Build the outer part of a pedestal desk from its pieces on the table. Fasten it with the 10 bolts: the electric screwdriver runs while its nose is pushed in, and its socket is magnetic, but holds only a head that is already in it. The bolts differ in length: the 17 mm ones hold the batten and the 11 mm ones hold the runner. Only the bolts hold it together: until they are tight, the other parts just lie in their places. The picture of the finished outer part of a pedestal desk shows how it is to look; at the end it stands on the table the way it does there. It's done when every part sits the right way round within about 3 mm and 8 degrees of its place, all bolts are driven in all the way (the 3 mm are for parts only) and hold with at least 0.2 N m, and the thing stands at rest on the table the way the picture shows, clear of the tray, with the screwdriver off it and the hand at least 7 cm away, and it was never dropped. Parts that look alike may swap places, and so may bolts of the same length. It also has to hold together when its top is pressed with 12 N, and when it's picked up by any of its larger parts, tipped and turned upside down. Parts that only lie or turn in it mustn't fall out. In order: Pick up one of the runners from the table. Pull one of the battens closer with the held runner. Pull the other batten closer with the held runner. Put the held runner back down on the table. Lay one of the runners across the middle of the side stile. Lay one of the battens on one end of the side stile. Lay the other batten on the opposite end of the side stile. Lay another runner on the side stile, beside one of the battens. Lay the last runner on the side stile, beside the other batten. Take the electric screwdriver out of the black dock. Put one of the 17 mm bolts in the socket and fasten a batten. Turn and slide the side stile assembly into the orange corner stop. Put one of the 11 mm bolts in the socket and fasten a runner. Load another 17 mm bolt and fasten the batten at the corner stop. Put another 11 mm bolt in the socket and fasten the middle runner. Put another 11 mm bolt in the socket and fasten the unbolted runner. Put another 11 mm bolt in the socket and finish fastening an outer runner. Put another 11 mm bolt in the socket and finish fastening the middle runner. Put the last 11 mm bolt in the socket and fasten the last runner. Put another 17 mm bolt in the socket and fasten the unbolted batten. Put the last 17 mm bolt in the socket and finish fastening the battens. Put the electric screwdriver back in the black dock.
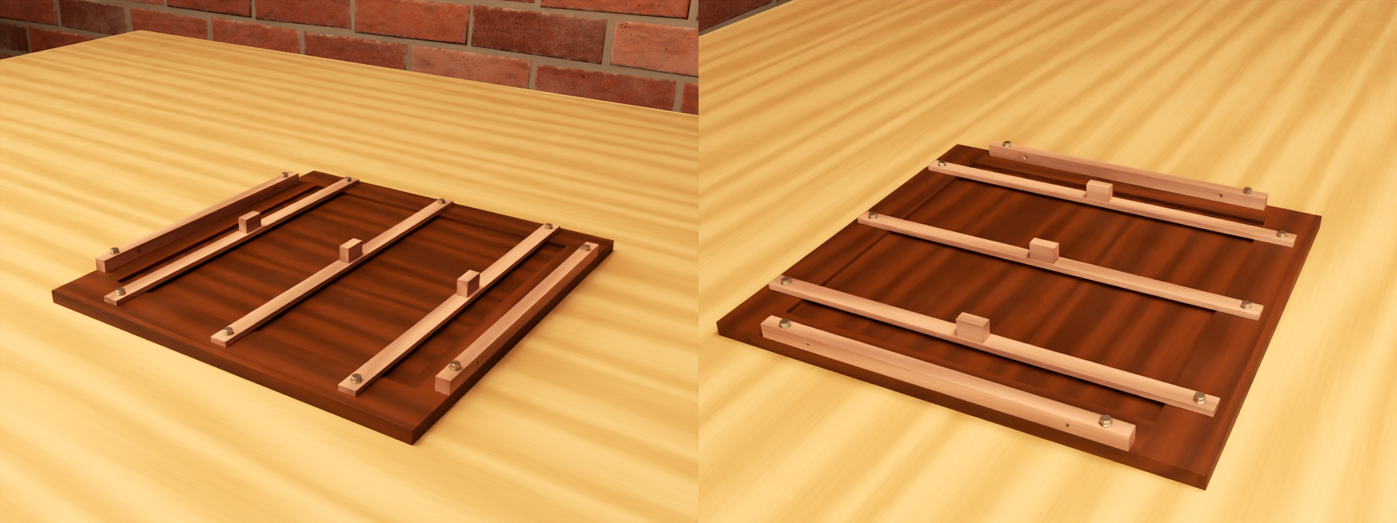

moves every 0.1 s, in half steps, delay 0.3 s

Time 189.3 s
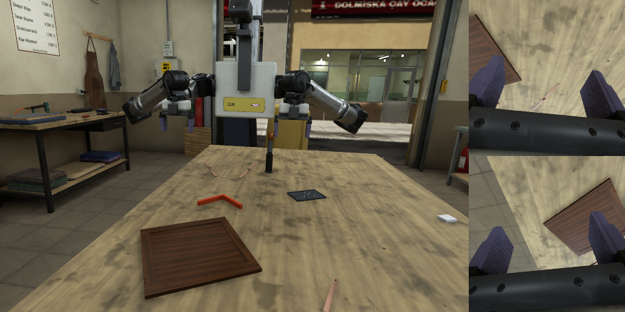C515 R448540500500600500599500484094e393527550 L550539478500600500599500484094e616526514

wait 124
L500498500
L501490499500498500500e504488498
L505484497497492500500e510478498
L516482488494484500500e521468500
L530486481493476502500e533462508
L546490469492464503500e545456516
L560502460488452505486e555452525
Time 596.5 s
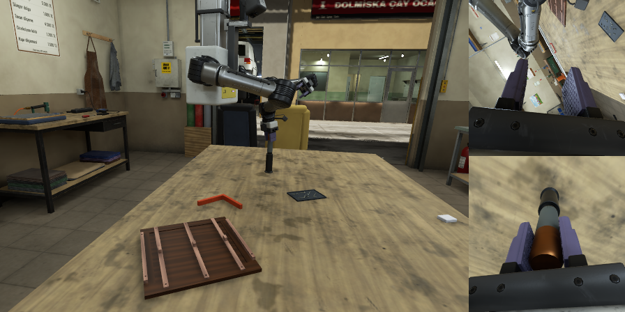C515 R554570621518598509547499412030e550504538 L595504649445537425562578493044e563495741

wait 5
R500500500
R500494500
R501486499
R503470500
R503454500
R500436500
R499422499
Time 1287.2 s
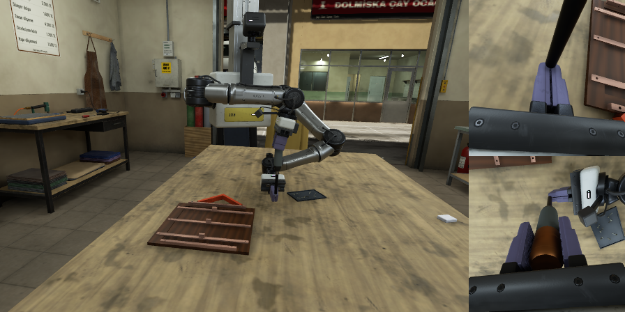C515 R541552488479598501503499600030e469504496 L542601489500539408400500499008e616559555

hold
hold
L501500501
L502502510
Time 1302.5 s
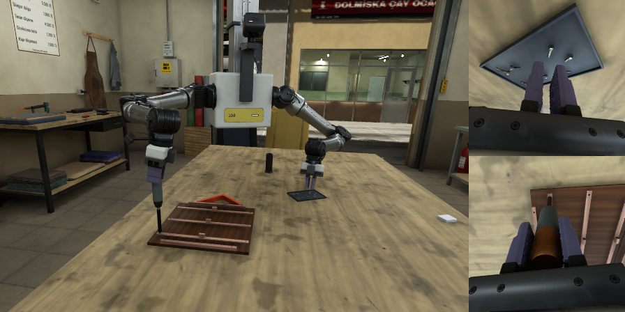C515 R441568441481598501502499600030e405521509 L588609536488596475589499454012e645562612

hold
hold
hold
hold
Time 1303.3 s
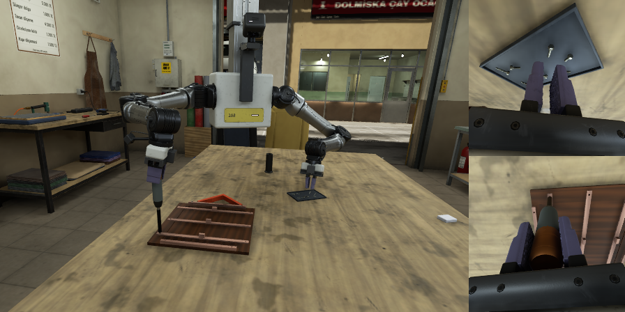C515 R441568441480598501502499600030e405521509 L588609536488596475589499454012e645562612

hold
hold
hold
hold
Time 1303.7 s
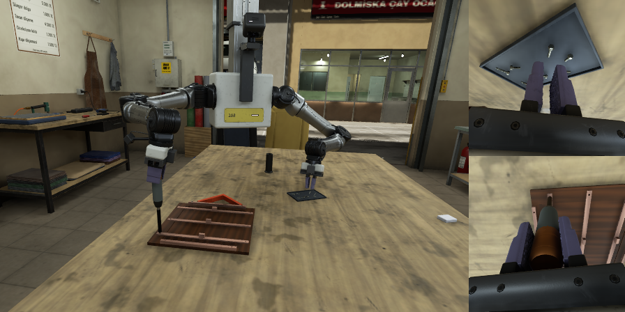C515 R441568441481598501502499600030e405521509 L588609536488596475589499454012e645562612

hold
hold
hold
hold
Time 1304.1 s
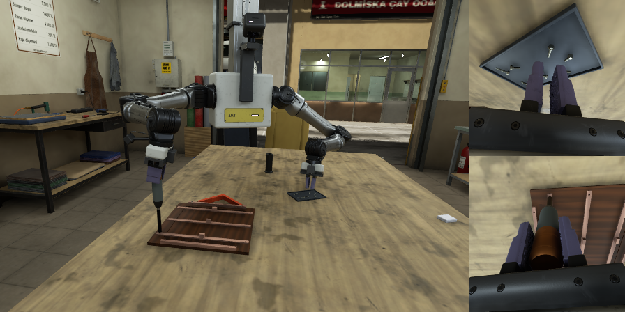C515 R441568441480598501502499600030e405521509 L588609536488596475589499454012e645562612

hold
R499508501
R500504500
R500500500
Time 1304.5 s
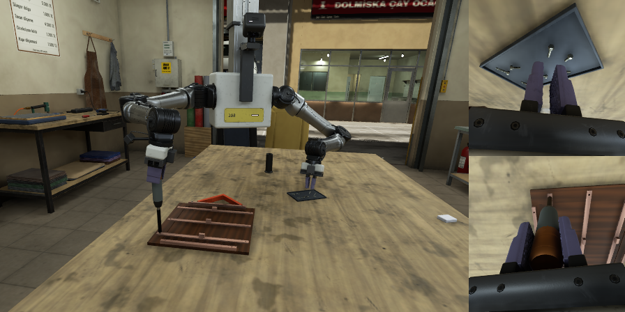C515 R441568441481598501502499600030e405521509 L588609536488596475589499454012e645562612

R500498500
R499498501
hold
hold
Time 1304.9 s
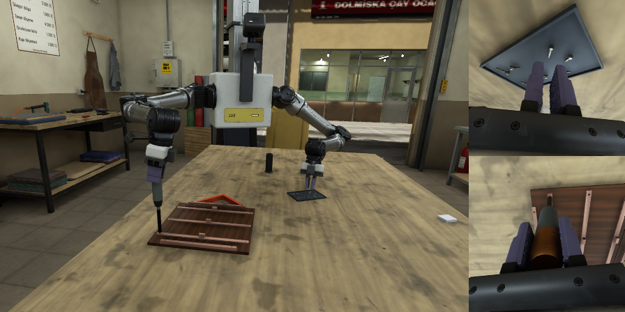C515 R441567441480598501502499600030e405520509 L588609536488596475589499454012e645562612

R500500500
hold
hold
hold
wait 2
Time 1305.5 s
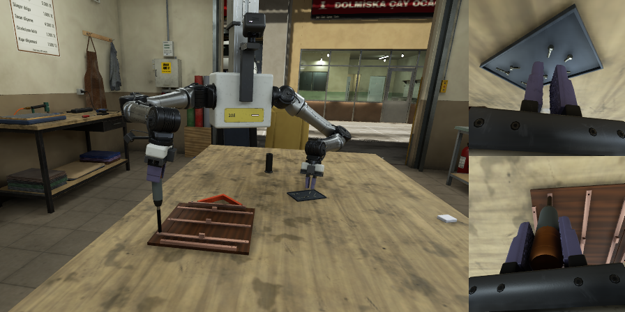C515 R441567442480598501502500600030e405520509 L588609536488596475589499454012e645562612

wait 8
R499500501
R493500505
hold
R503500497
R507500493
R501500501
R498500506
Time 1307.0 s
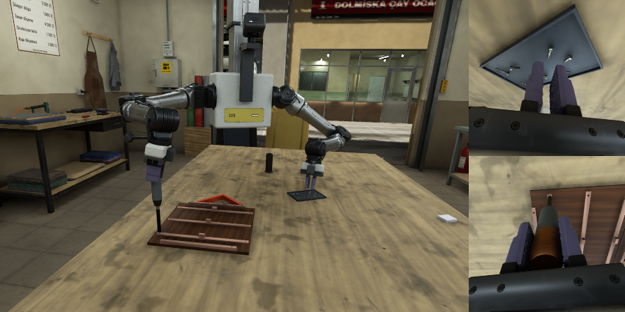C515 R440567442481598501502500600030e404520510 L588609537488596475589500454012e645562612

R497500500
R500500494
R501500501
R502500507
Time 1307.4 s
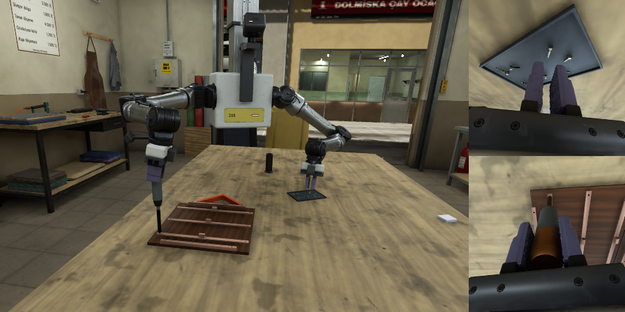C515 R441567442481598500502500600030e404520510 L588609537488596475589500454012e645562612

R499500504
R499500499
hold
R501500499
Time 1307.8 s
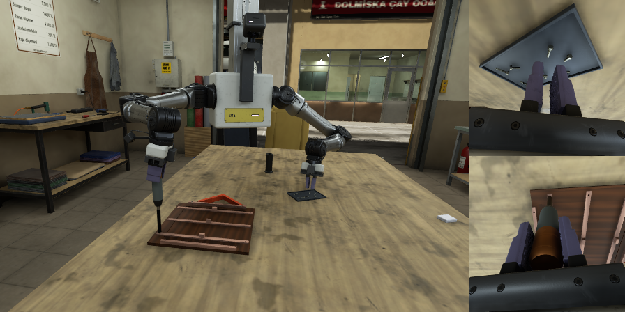C515 R441567442480598500502500600030e404520510 L588609536488596475589500454012e645562612

hold
hold
hold
hold
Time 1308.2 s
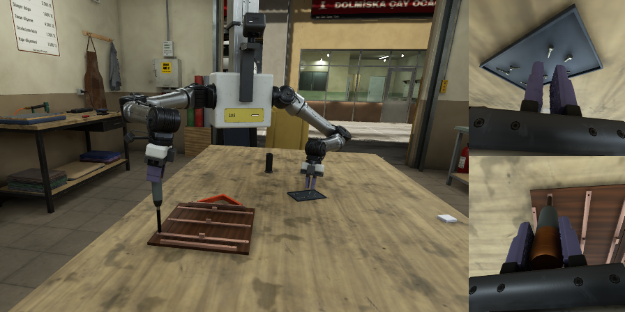C515 R441567442480598501502500600030e405520509 L588609536488596475589499454012e645562612

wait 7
R500502500
R500506500
R500510500
R500512500
hold
hold
hold
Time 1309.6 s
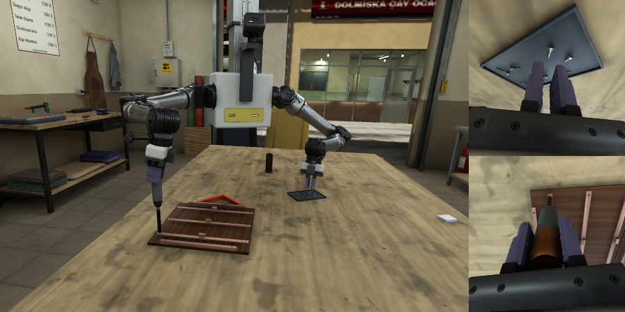C515 R441568442480598501502499600030e405521509 L588609536488596475589499454012e645562612

R499508501
hold
R499510501
hold
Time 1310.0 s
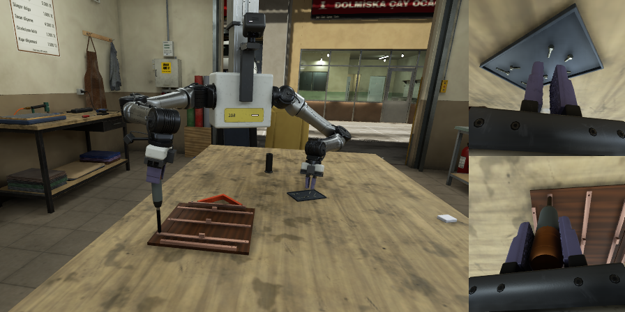C515 R441568441480598501502499600030e405521509 L588609536488596475589499454012e645562612

hold
hold
hold
hold
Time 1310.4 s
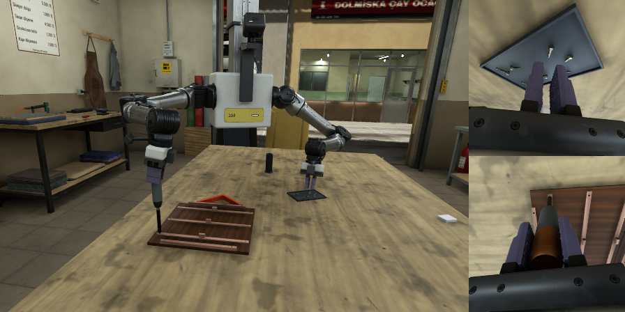C515 R441568441481598501502499600030e405521509 L588609536488596475589499454012e645562612

hold
hold
hold
hold
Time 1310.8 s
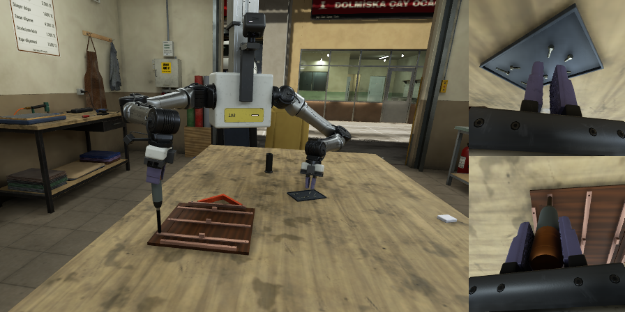C515 R441568442481598501502499600030e405521509 L588609536488596475589499454012e645562612

hold
R500508500
Re509560505
hold
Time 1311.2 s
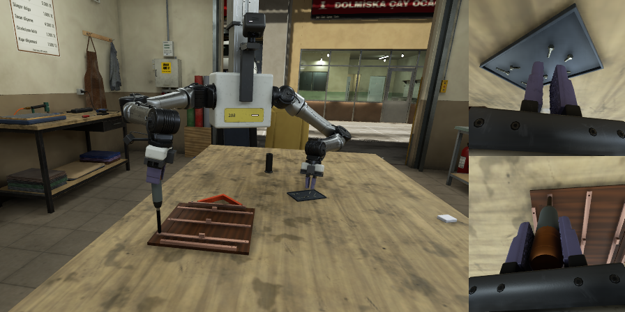C515 R441568442481598501502499600030e405521509 L588609536488596475589499454012e645562612

R499512501
R499506501
hold
hold
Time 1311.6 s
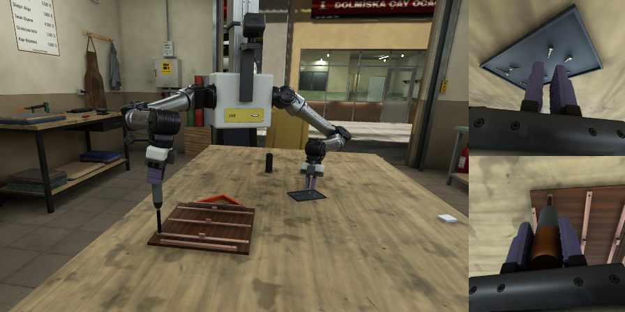C515 R441568441480598501502499600030e406528510 L589609536488596475589499454012e645563612

hold
R499510501
hold
hold
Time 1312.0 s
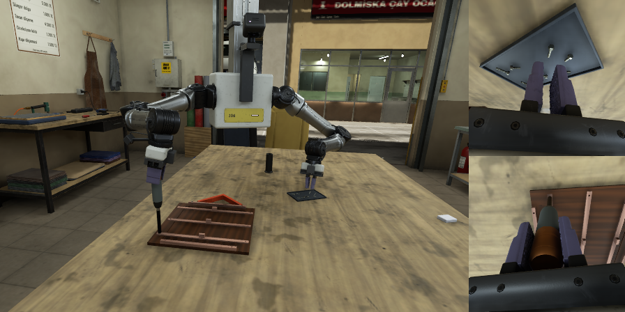C515 R441569442480598501502499600030e406528510 L588609536488596475589499454012e645563612

hold
hold
hold
R500510500
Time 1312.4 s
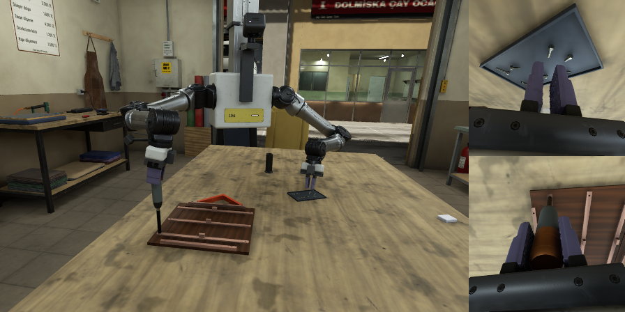C515 R441569442481598501502499600030e406528510 L588609536488596475589499454012e645563612

hold
hold
hold
hold
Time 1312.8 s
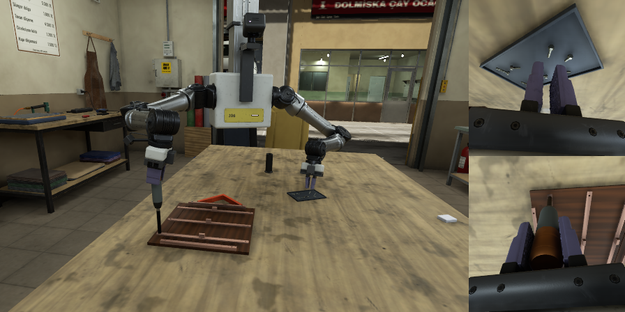C515 R441569441481598501502499600030e406528510 L588609536488596475589499454012e645563612

hold
hold
R499510501
hold
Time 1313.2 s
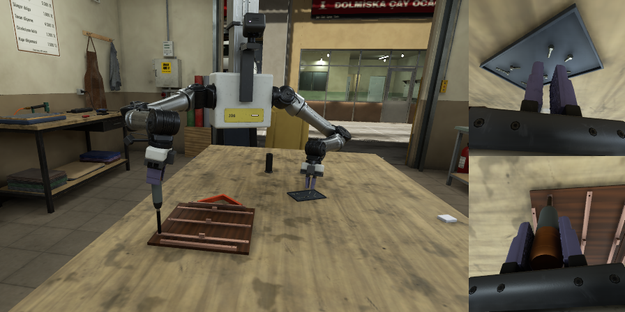C515 R441569441481598501502499600030e406528510 L588609536488596475589499454012e645563612

hold
L500504500
L501508501
L500510503500498500500
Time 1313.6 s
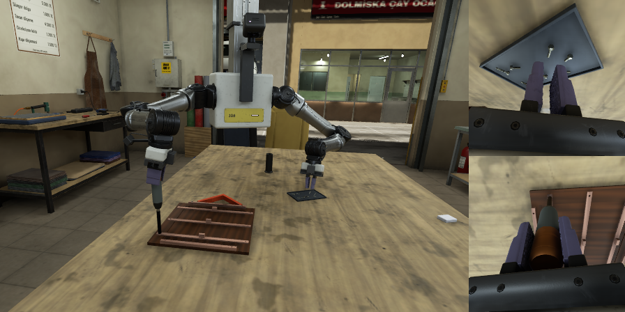C515 R441569441481598501501499600030e406528510 L588609536488596475589499454012e645563612

L500512503
L499512501
L500512500
L500510503
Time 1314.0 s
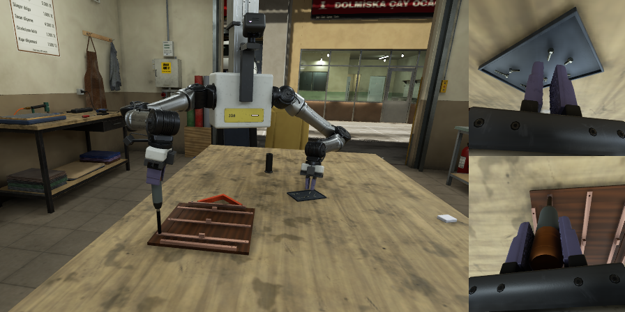C515 R441569441481598501502499600030e406528510 L588611536488596475589499455012e645563612

L500510503
L501508501
L500506500
L500504500
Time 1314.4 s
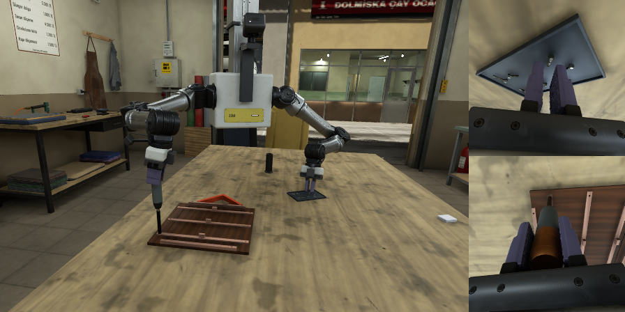C515 R441569441481598501502499600030e406528510 L588613537488596475589499455012e644564612

L499506501
L500506503
L501506501
L501504501
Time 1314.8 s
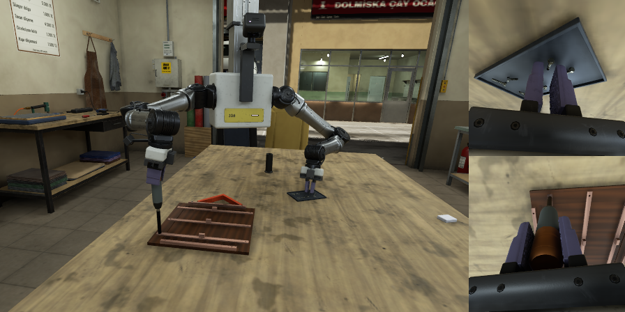C515 R441569441481598501502499600030e406528510 L588614536488596475589499455012e644565612

L501500501
hold
hold
L500500500
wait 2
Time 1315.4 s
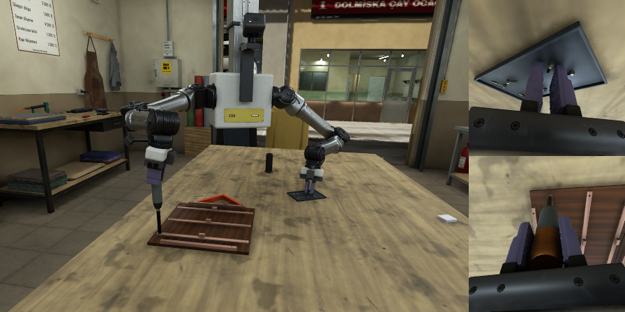C515 R441569441481598501502499600030e406528510 L588615537488596475589500455012e644565613

hold
hold
hold
hold
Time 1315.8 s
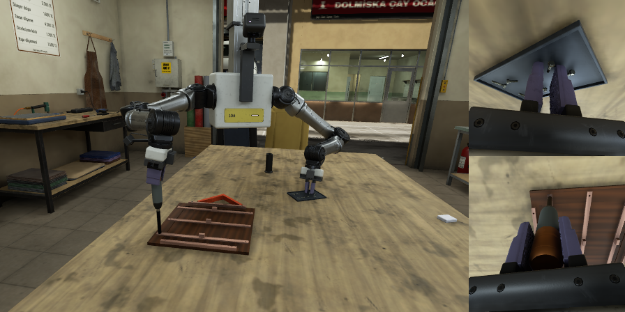C515 R441569441481598501502499600030e406528510 L588615536488596475589499455012e644565612

hold
hold
hold
hold
hold
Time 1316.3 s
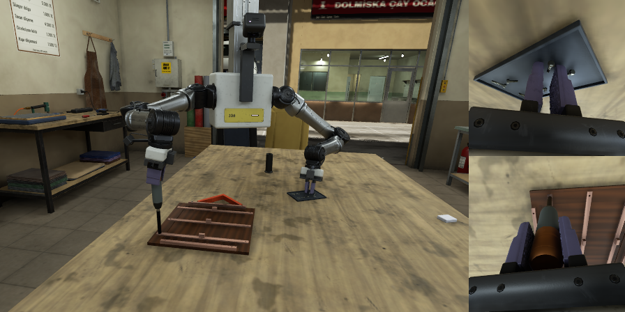C515 R441569441481598501502499600030e406528510 L588615536488596475589499455012e644565612

L500498500
hold
L500500497
hold
L500504500
hold
L501502501500498500488
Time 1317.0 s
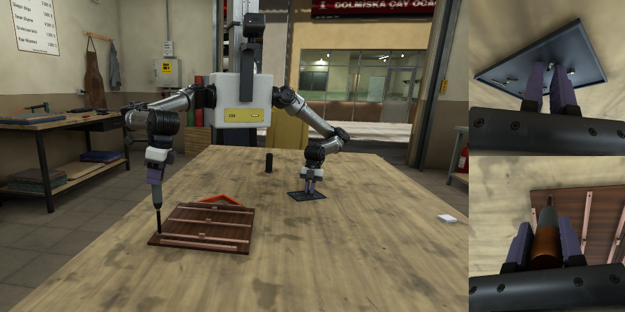C515 R441569441481598501502499600030e406528510 L588615536488596475589499455012e644565612

hold
hold
hold
hold
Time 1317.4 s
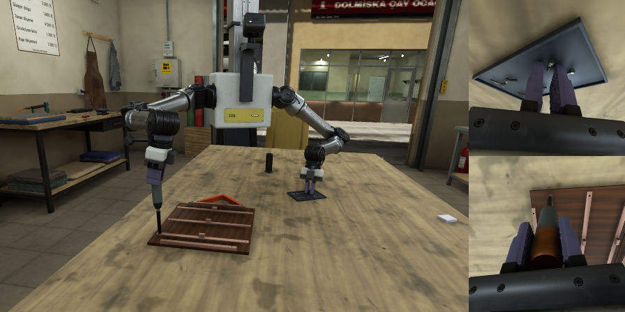C515 R441569441481598501502499600030e406528510 L588615536488596475590500455012e644565612

L503502500
hold
hold
hold
